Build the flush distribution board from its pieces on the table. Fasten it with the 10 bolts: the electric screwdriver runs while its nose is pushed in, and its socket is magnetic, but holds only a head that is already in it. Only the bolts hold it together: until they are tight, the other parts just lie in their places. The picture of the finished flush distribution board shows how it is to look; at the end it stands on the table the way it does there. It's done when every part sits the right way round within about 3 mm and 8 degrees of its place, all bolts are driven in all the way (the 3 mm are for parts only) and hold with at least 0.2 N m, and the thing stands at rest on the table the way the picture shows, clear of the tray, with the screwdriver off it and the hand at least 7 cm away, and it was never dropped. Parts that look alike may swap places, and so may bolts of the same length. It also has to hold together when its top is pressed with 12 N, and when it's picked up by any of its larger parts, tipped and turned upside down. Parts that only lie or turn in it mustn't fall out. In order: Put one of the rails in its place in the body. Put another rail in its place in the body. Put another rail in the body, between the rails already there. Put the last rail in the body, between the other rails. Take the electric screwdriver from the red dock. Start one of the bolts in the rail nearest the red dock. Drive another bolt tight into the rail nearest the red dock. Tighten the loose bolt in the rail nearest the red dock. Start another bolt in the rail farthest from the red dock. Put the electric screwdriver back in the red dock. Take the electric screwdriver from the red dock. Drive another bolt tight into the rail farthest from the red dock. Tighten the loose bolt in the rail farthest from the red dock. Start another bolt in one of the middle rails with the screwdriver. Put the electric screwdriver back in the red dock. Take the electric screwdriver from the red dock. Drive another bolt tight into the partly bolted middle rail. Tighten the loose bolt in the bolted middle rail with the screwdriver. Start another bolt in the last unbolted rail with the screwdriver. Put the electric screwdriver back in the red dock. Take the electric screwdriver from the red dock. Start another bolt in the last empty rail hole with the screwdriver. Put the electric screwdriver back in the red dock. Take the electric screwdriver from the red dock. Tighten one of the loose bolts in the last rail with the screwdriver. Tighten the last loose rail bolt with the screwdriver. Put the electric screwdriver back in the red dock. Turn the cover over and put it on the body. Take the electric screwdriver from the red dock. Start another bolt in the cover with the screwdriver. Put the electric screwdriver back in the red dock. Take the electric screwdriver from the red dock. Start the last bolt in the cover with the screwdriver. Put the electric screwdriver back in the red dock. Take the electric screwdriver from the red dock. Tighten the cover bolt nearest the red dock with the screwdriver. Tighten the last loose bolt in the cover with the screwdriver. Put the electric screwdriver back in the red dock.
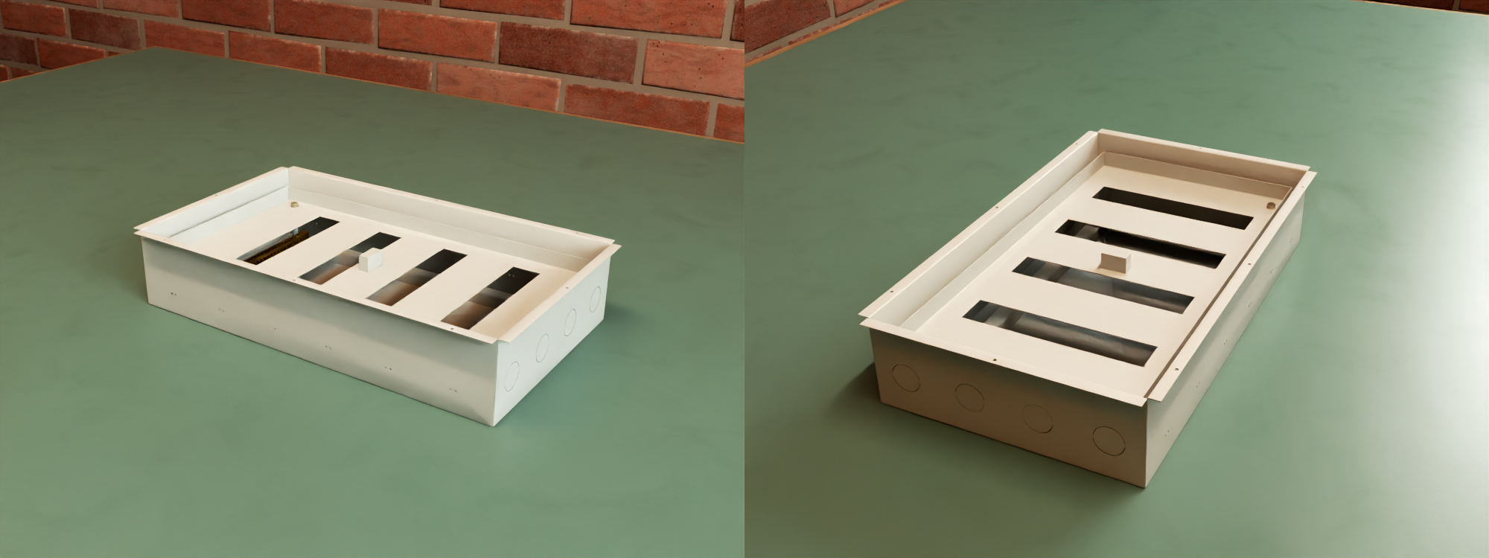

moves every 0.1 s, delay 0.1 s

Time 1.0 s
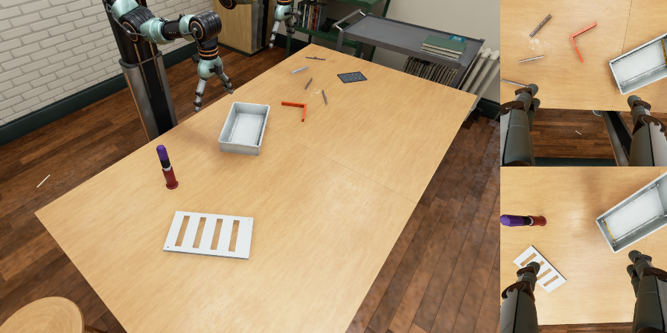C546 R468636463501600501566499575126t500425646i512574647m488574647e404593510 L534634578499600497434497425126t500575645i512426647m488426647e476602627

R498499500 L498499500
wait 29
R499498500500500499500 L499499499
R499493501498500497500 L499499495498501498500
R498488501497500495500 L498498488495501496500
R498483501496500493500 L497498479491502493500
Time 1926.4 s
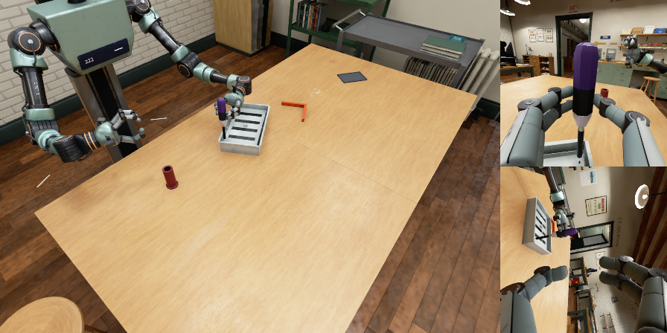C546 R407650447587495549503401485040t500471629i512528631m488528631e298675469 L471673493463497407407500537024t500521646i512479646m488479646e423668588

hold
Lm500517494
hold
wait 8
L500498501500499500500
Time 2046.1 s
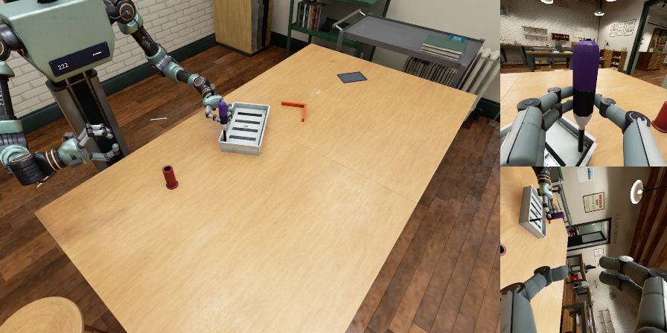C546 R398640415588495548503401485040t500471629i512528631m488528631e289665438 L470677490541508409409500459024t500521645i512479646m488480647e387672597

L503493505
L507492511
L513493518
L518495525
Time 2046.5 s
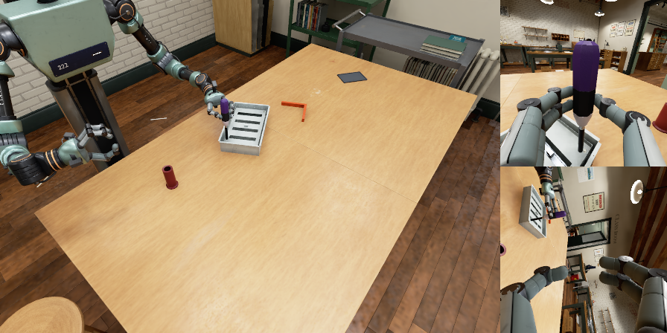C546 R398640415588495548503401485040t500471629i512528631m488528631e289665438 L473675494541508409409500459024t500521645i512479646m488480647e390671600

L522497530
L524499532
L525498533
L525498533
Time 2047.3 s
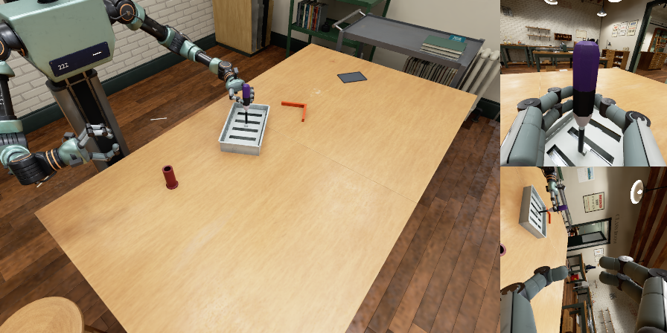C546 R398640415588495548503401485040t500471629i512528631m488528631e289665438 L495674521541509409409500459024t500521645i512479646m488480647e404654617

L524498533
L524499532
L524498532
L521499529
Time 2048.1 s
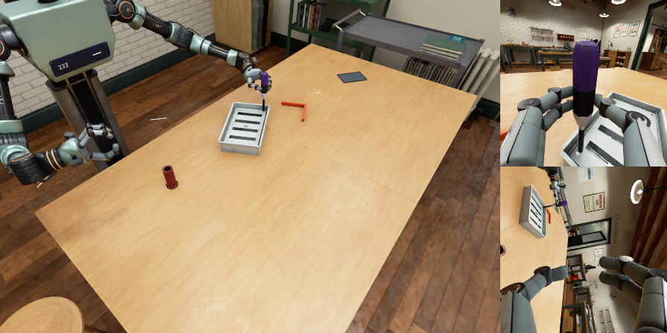C546 R398640415588495548503401485040t500471629i512528631m488528631e289665438 L514676546541508409409500459024t500521645i512479646m488480647e414647615

L500500502
hold
hold
hold
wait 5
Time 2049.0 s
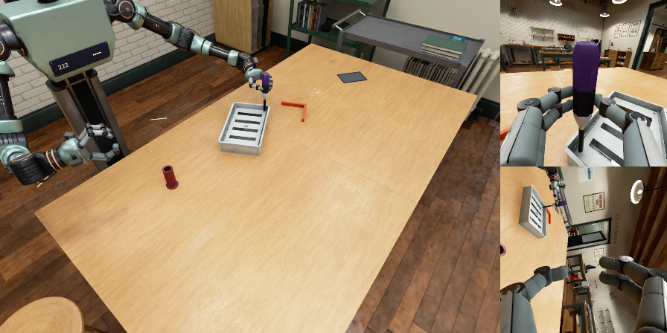C546 R398640415588495548503401485040t500471629i512528631m488528631e289665438 L515676547541508409409500459024t500521645i512479646m488480647e415647613

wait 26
Lm500520492
hold
hold
hold
L499499499
hold
L498499500
hold
hold
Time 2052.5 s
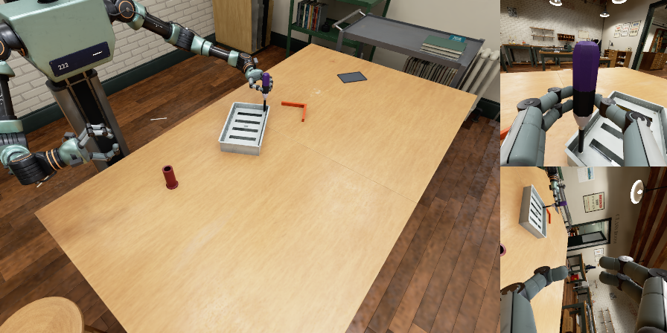C546 R398640415588495548503401485040t500471629i512528631m488528631e289665438 L515677547541508409409500459024t500521645i512479646m488480647e415647613

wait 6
L498499499
L498500499
L498502500
L498502501
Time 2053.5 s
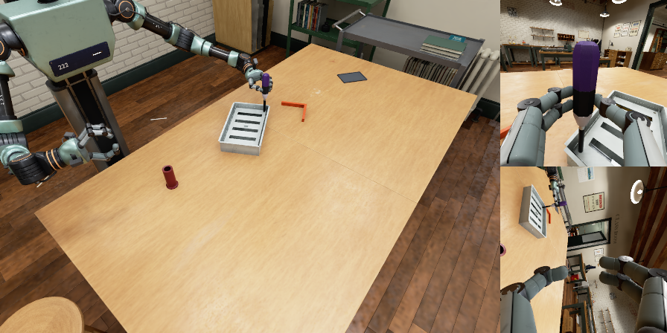C546 R398640415588495548503401485040t500471629i512528631m488528631e289665438 L515677546541508409409500459024t500521645i512479646m488480647e415648613

L498504501
L499505501
L499504500
hold
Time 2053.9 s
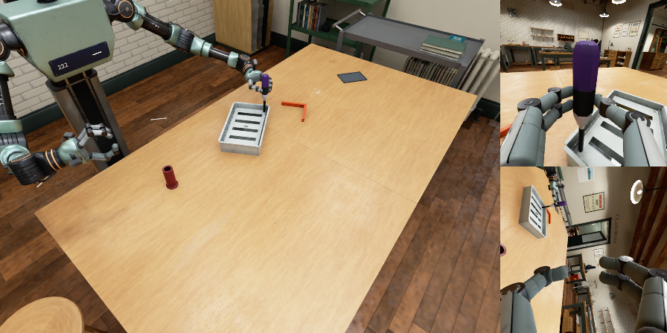C546 R398640415588495548503401485040t500471629i512528631m488528631e289665438 L515678546541508409409500459024t500521645i512479646m488480647e415648611

hold
hold
L499503501
hold
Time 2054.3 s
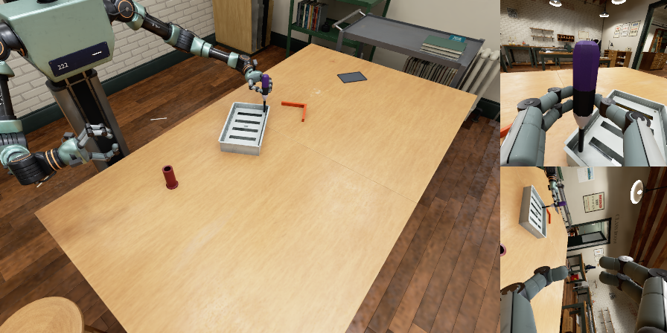C546 R398640415588495548503401485040t500471629i512528631m488528631e290665438 L515679546541508409409500459024t500521645i512479646m488480647e415649611

hold
hold
L498503501
hold
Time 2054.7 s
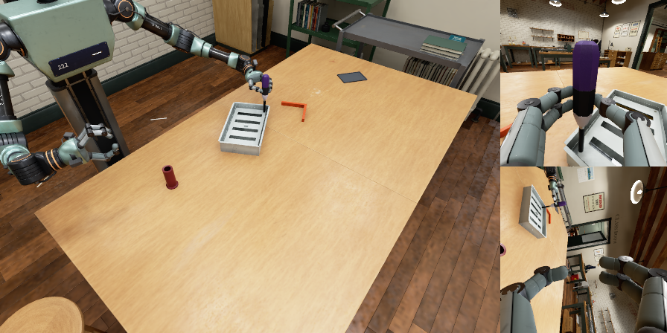C546 R398640415588495548503401485040t500471629i512528631m488528631e290665438 L515679546541508409409500459024t500521645i512479646m488480647e415649611

hold
hold
L499503501
Lt500474489i500513497m500516495
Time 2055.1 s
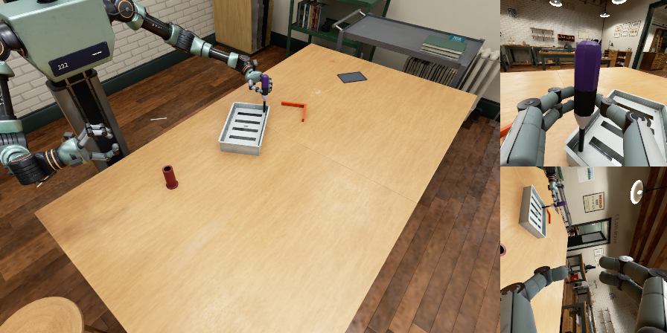C546 R398640415588495548503401485040t500471629i512528631m488528631e290665438 L515679546541508409409500458025t500523646i512481645m488482645e415649611

Lt500475489i500514496m500517494
Li500515495m500518493
Li500517494m500520493
Lt500477490
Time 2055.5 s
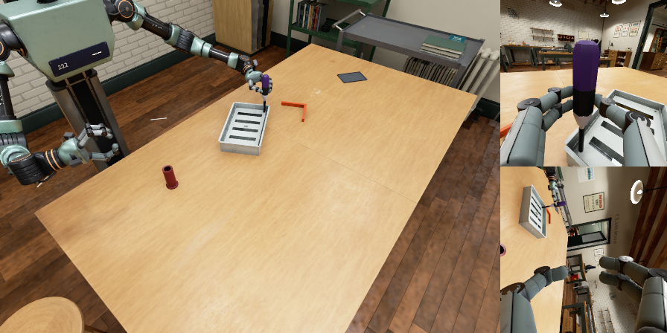C546 R398640415588495548503401485040t500471629i512528631m488528631e290665438 L515679546541508409409500459024t500521645i512479646m488480646e415649611

hold
Lm500520492
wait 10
L499500501
L499499501
L499498500501498501500
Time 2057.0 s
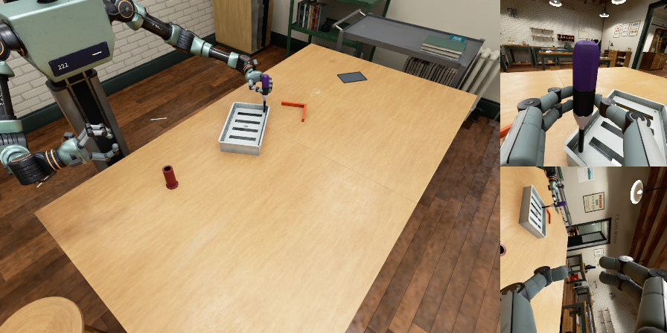C546 R398640415588495548503401485040t500471629i512528631m488528631e290665438 L515678546541508409409500459024t500521645i512479646m488480646e415649611

L498498500500496500500
L498498500500496500500
L498498500500497500500
L498498500500500500500
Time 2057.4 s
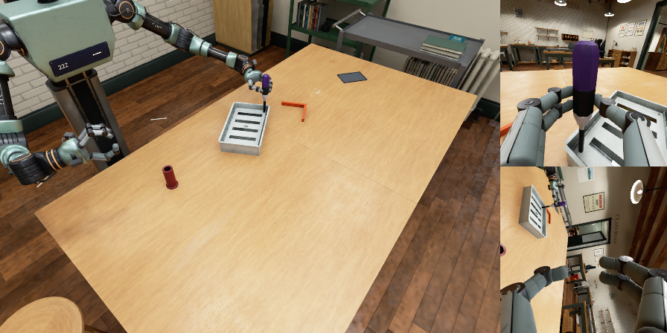C546 R398640415588495548503401485040t500471629i512528631m488528631e290665438 L515678546545509411411500455024t500521645i512479646m488480647e414648614

L499497500500502500500
L499497500500503500500
L499496500
L499495500500501500500
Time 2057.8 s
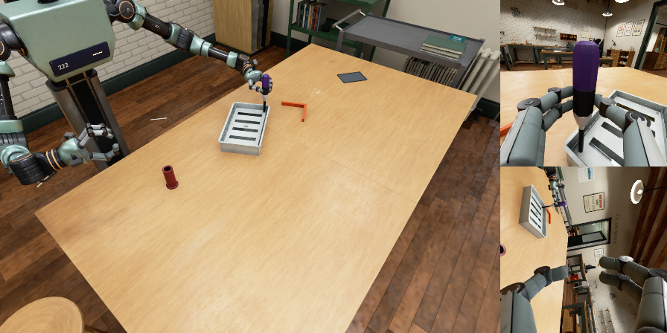C546 R398640415588495548503401485040t500471629i512528631m488528631e290665438 L515678546543509410410500457024t500521645i512479646m488480647e414648613

L498494499
L498493499500501499500
hold
L499497500
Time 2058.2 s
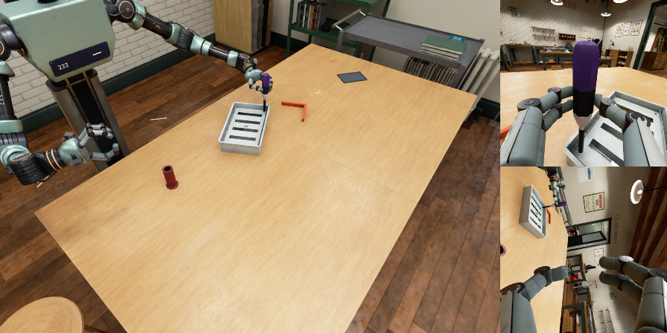C546 R398640415588495548503401485040t500471629i512528631m488528631e289665438 L515677546542509410409500458024t500521645i512479646m488480647e415647613

hold
hold
hold
hold
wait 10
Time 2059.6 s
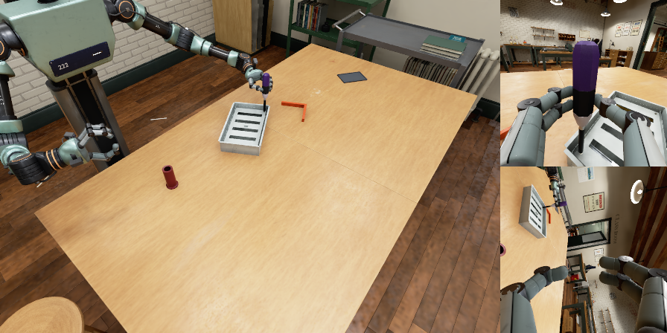C546 R398640415588495548503401485040t500471629i512528631m488528631e289665438 L515677546542509410409500458024t500521645i512479646m488480647e415647613

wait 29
L498495500
L498491500
L495486496499502500500
L492482491499503500500
L486480483499506499500
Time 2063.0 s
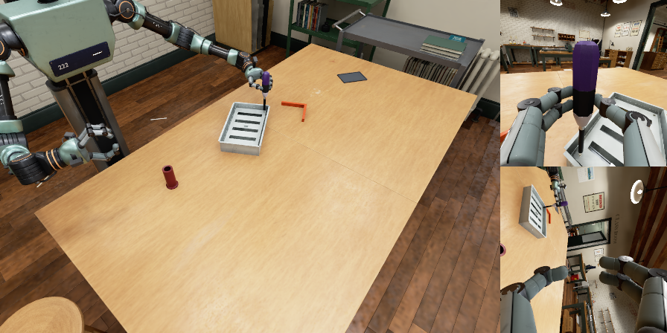C546 R398640415588495548503401485040t500471629i512528631m488528631e289665438 L515674545541508409409500459024t500521645i512479646m488480647e415646615

L480479475498509498500
L475484469498511498500
L471489464497513498500
L470490462497513497500
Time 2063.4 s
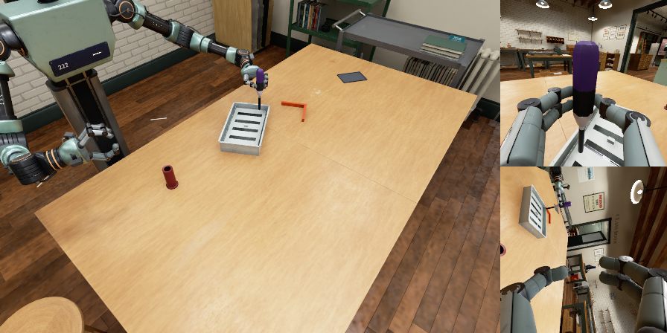C546 R398640415588495548503401485040t500471629i512528631m488528631e289665438 L507667535529506405404501471024t500521645i512479646m488480646e415646615

L470489460498513496500
L469489460498512496500
L471490461498511497500
L471490460498511497500
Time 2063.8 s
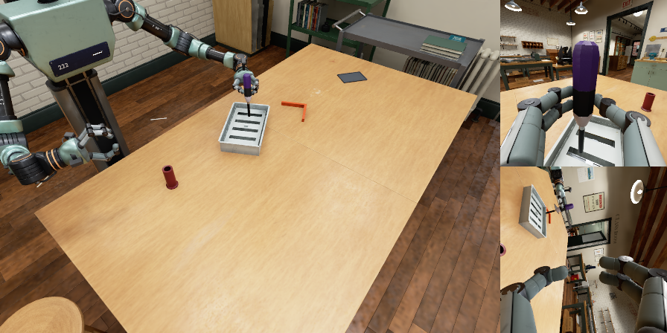C546 R398640415588495548503401485040t500471629i512528631m488528631e289665438 L494663517511501401401505489024t500521645i512479646m488480646e414652608

L471490460498511496500
L471490458498510496500
L472490458498509496500
L472490459499509497500
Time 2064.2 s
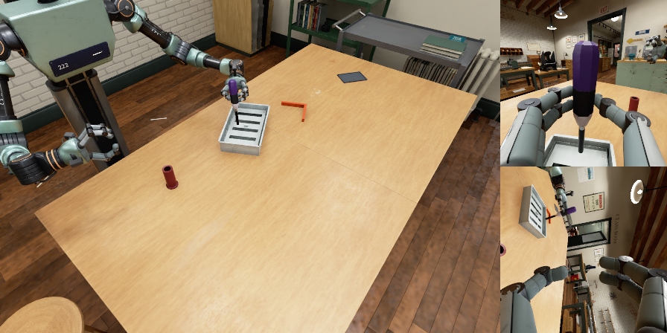C546 R398640415588495548503401485040t500471629i512528631m488528631e289665438 L481659499495498400401510505024t500521645i512479646m488480646e414658597

L472491460499509497500
L471492460500509498500
L471493461500509499500
L470493460500509499500
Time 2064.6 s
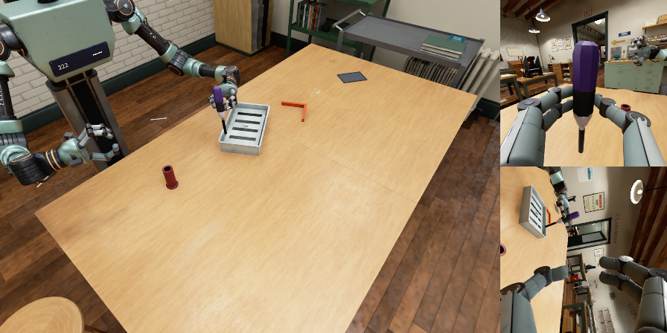C546 R398640415588495548503401485040t500471629i512528631m488528631e289665438 L468656481481497402403514518024t500521645i512479646m488480646e412663582

L469494461501508500500
L467496463502508500500
L465497464502509501500
L463499465503510502500
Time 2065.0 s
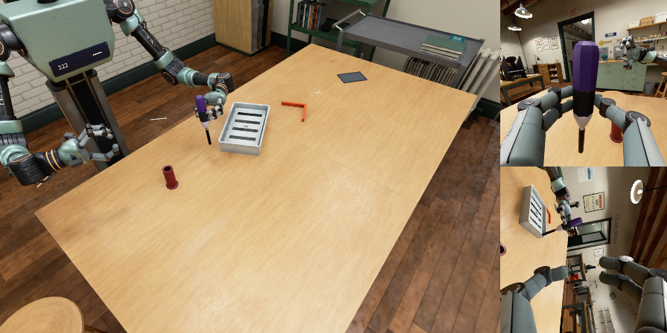C546 R398640415588495548503401485040t500471629i512528631m488528631e289665438 L455654463468498405406514531024t500521645i512479646m488480646e408666565

L462499468504510502500
L460500470505511502500i500518493
L459501473505511502500
L461501477505510503500
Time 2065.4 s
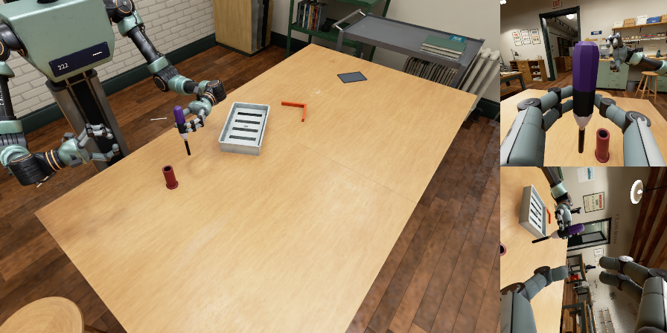C546 R398640415588495548503401485040t500471629i512528631m488528631e289665438 L438655448454502411412509546024t500521645i512479646m488480646e403666550

L466501481505509503500
L475500487504507502500
L483500493502505501500
L492499498
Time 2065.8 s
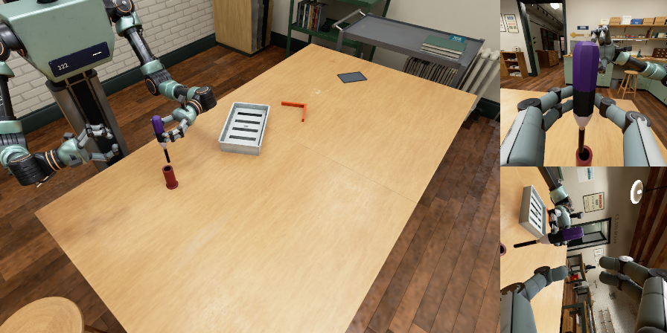C546 R398640415588495548503401485040t500471629i512528631m488528631e289665438 L423656439442506419418502558024t500521645i512479646m488480646e397665540

L497498500
L499498501500500500500
hold
hold
